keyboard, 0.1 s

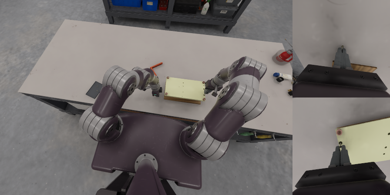R 450 807 396, -2 100 1, -99 -2 16, 6. L 96 925 421, 21 98 -5, 16 1 99, 2. Base. Camera 940, 0 92 40, 100 0 0

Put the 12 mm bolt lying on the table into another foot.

R> f2 x6 L> x1
